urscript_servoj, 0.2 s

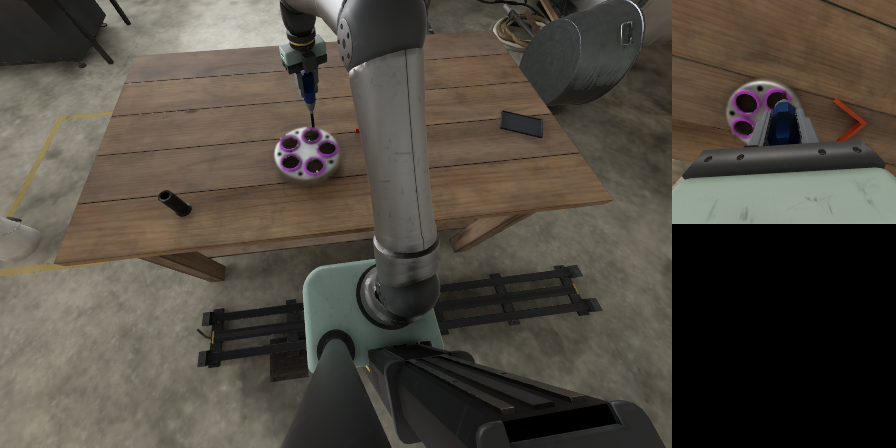R joints -11 36 4 72 -3 72 -4, 630 140 183, 1 -1 -100, 34 -94 1, 33. Torso joints 403. Base. Camera -9 142 631, 40 -5 -91, -13 -99 0
servoj([-0.1889, 0.6224, 0.0781, 1.2605, -0.0559, 1.2578, -0.0771])
rq_move(178)
set_torso([0.403])
set_base([0.000, 0.000, 0.0000])

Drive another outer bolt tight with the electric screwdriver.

servoj([-0.1846, 0.6251, 0.0784, 1.2530, -0.0542, 1.2668, -0.0818])
rq_move(201)
